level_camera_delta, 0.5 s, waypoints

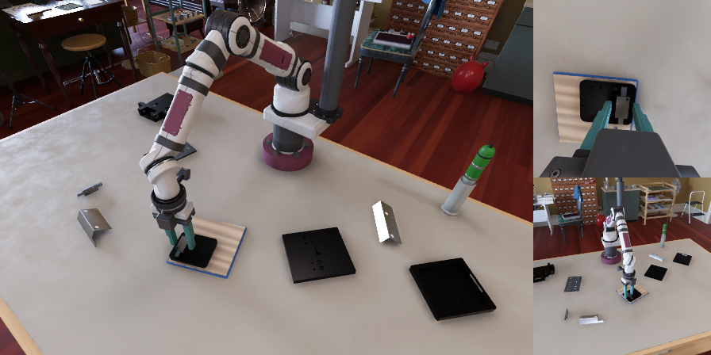R -196 621 432, -1 100 0, -97 -1 26, 36. Camera 652, 1 68 73, 100 -1 0

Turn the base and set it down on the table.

R500492500500500500464
